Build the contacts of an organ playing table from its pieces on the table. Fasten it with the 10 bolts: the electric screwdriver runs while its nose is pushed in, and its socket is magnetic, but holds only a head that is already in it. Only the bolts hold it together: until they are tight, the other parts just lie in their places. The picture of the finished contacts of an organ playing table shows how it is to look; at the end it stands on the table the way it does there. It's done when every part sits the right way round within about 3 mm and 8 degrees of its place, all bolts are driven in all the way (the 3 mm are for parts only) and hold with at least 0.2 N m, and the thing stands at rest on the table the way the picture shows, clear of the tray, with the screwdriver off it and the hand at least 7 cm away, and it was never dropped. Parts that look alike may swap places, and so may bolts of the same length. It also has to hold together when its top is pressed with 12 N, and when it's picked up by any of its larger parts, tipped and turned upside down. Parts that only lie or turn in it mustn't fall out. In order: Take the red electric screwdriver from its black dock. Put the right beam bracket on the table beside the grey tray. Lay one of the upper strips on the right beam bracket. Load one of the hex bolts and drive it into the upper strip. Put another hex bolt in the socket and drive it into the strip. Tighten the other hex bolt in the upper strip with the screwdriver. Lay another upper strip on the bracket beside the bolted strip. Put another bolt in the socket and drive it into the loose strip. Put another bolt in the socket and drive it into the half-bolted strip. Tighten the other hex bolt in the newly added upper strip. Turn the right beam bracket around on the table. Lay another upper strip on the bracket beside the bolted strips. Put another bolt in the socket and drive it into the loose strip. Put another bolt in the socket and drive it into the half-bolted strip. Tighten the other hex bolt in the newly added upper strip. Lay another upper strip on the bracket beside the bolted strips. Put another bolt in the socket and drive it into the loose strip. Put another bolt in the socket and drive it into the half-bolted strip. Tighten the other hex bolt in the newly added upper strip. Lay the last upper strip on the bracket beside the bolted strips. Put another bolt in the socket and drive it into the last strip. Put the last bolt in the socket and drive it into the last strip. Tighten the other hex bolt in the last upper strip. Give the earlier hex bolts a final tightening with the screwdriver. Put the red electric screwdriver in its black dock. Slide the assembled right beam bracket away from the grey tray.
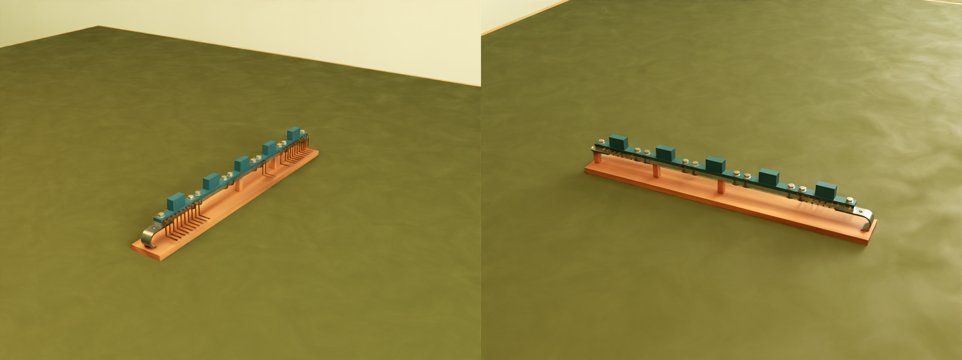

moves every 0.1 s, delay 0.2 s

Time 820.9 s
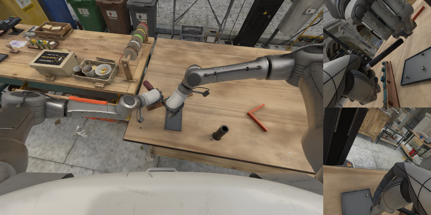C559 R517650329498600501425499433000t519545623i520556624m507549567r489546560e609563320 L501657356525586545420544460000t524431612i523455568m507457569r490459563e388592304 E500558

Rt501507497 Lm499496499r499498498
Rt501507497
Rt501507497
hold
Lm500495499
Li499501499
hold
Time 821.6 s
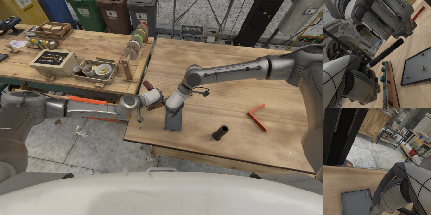C559 R517650329498600501425499433000t519545623i520556624m507549567r489546560e609563320 L501657356525586545420544460000t524431612i522455568m506457569r489459563e388592304 E500558

Rt501507496
Rt501507496
Rt501507496 Li500500499
Rt501507497i501496498
Rt501507497
Rt501507497
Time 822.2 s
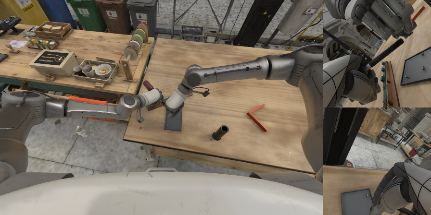C559 R517650329498600501425499433000t519545622i520556624m507549567r489546560e609563320 L501657356525586545420544460000t524431612i522455568m506457569r489459563e388592304 E500558

Rt500507497
Rt500506497
hold
R500499499500503501500 Lr500498497
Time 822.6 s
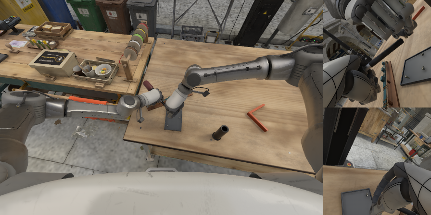C559 R517650329498600501425499433000t519545622i520557624m507549567r489546560e609563320 L501657356525586545420544460000t524431612i522455568m506457569r489459563e388592304 E500558

R498498500500509503500
R497498501500513504500
R497498501498514503500
R497498501497511502500
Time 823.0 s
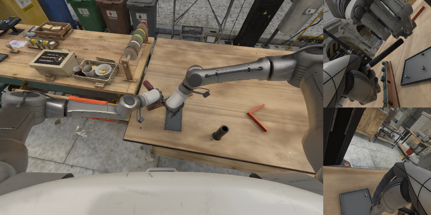C559 R517649329496600501421498438000t519545622i520557624m507549567r489546560e611563319 L501657356525586545420544460000t524431612i522455568m506457569r489459563e388592304 E500558

R498499502498506501500
R498499501500502500500
R498499500
hold
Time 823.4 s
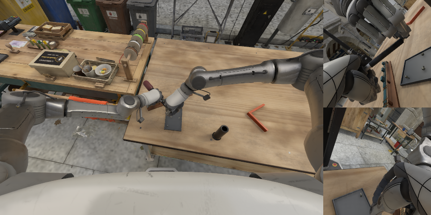C559 R515649330493600499413494451000t519545622i520557624m507549567r489546560e613564317 L500657356525586545420544460000t524431612i522455568m506457569r489459563e388592304 E500558

R499498499
Rt501506497
R499499499t501506497
R498499498t501506497
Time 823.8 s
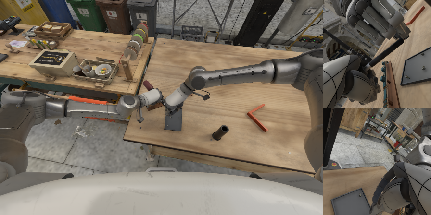C559 R515649331494600499413494452000t519545622i520557624m507549567r489546560e613564317 L501657356525586545420544460000t524431612i522455568m506457569r489459563e388592304 E500558

R499499498500499500500t501506497
R499498498501496500500
R499499499503492499500
R499499499505488499500
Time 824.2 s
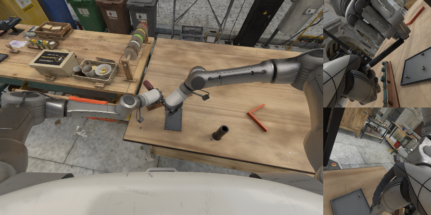C559 R515649330494600499413494451000t519545622i520557624m507549567r489546560e613564317 L500657356525586545420544460000t524431612i522455568m506457569r489459563e388592304 E500558

R500499499505485499500 L500499499
R500499499504487499500
R500499501503492499500
R499498501e494497504
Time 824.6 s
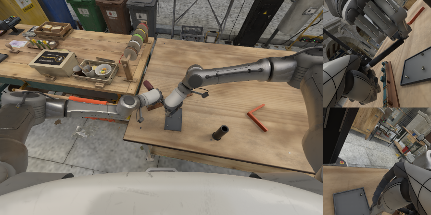C559 R515649331494600504422498437000t519545622i520557624m507549567r489546560e610564319 L501657356525586545420544460000t524431612i522455568m506457569r489459563e388593304 E500558

R498498501499501500500i500495497 Lr500499498
R498498502499503500500
R498498502 Li501500500
R497498502i501494497
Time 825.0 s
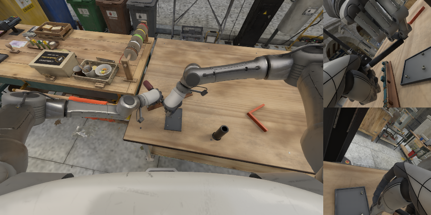C559 R514649331495600505426500432000t519545622i520557624m507549567r489546560e608563320 L500658356525586545420544460000t524431612i522455568m506457569r489459563e388593304 E500558

R497498502
R497498502
R497497502
Li499500499
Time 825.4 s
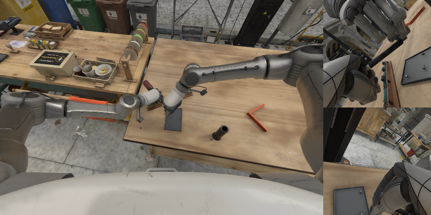C559 R514649332495600505425500434000t519545622i519557624m507549567r489546560e608563320 L500658357525586545420544460000t524431612i523455569m506457569r489459563e387593304 E500558

R498498502t500502500m500500502r500500501
Rt500503499
R499500501t500503499 Lm500496498
Rt500504499i501494497
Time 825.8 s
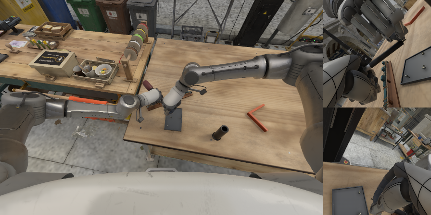C559 R513648332495600505425500433000t519547621i520556624m507549567r489546560e607563321 L500658357525586545420544460000t524431612i522455569m506457569r489460563e388593304 E500558

R501500498t500504499m500500499
R504500496t500504499
R505501495r500500499
R506502494t500503499i501496498
